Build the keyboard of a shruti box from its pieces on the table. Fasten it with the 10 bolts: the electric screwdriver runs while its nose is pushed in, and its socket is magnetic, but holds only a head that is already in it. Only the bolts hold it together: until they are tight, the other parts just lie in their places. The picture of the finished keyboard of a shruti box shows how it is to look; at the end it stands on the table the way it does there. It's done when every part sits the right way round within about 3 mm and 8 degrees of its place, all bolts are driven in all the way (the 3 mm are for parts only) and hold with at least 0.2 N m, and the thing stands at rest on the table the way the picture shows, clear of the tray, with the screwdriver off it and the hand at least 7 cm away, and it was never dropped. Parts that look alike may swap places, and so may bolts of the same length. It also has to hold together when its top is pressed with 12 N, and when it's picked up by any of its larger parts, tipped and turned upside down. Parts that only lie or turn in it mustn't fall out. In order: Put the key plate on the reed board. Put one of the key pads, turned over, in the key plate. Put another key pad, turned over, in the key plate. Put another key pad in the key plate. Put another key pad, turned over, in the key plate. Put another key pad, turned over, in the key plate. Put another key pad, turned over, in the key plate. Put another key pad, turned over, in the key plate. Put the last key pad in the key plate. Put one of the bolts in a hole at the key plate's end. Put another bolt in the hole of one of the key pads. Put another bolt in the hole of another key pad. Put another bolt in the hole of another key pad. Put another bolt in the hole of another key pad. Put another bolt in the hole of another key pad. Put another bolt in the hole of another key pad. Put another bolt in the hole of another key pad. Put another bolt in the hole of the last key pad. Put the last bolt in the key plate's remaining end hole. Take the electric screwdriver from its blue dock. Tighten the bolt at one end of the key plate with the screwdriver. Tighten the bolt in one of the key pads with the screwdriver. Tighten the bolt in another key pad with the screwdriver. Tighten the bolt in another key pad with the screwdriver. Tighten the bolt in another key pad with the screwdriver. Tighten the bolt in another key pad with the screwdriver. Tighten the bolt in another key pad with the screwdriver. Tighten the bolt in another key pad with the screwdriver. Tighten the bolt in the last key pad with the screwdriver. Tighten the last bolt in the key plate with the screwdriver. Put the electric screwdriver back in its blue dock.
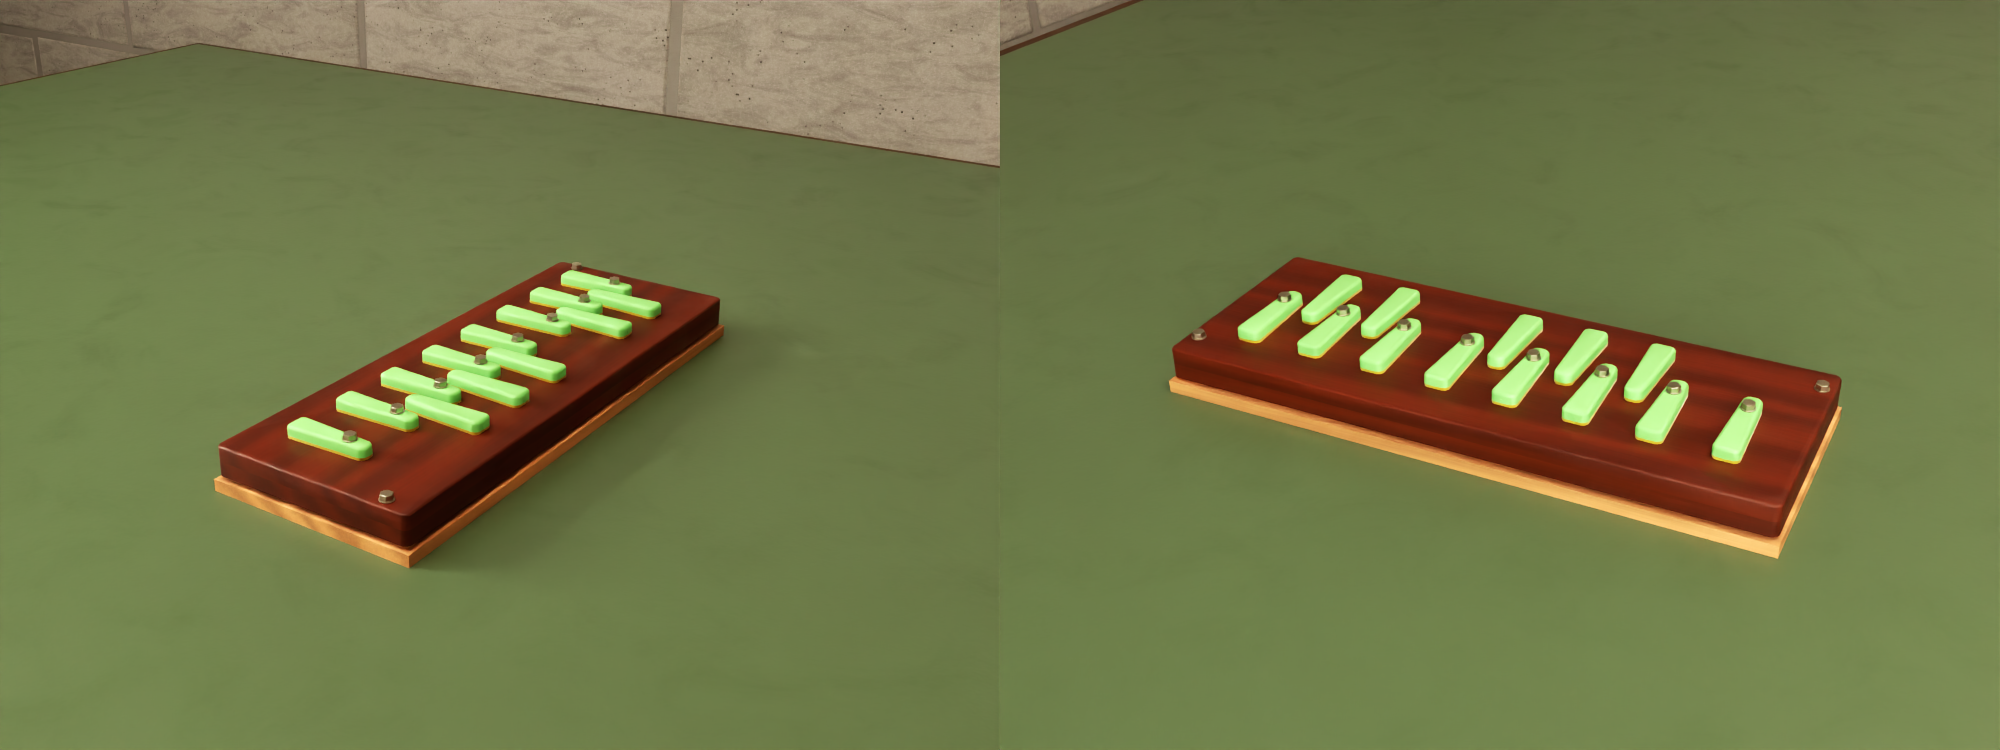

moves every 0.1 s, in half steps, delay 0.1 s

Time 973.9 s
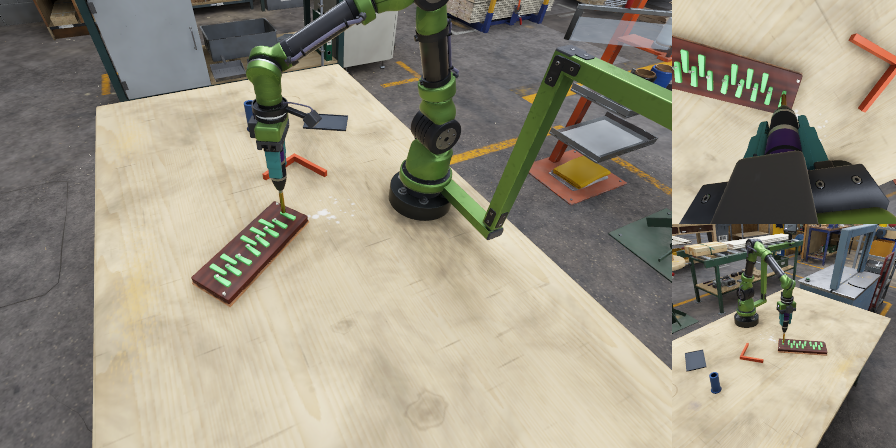C546 R467626412500600500508500600037e537537428

hold
hold
hold
hold
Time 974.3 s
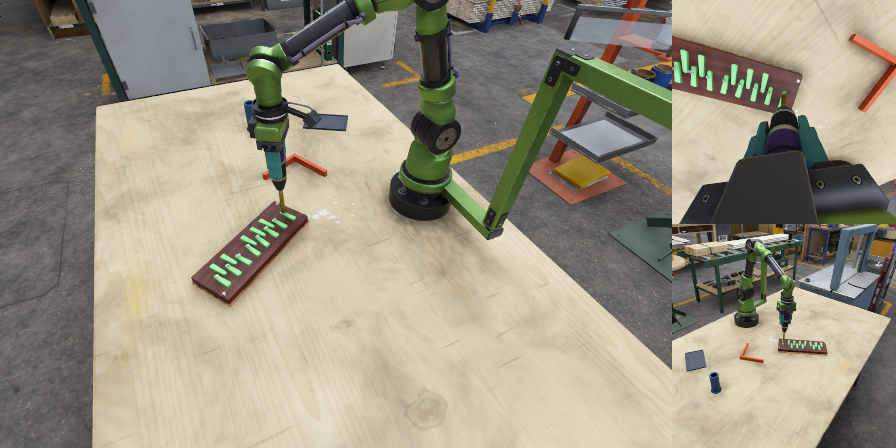C546 R467626412500600500508500600037e537537428

hold
R501506502
hold
R500504500
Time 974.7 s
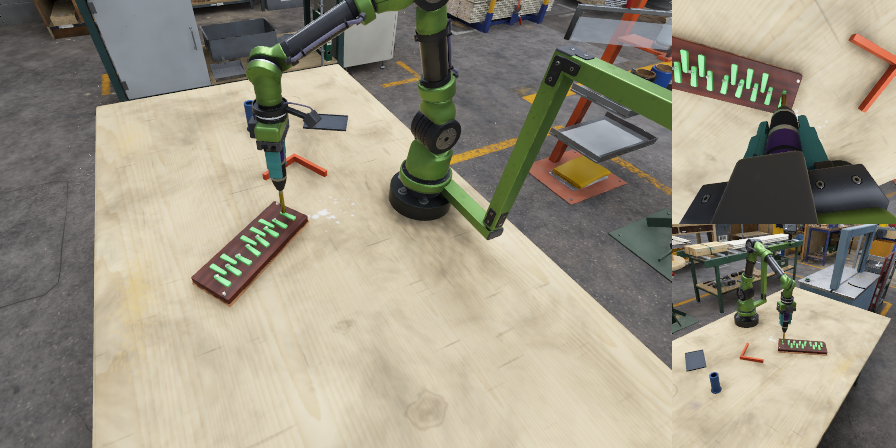C546 R467626412500600500508500600037e537537428

hold
hold
hold
hold
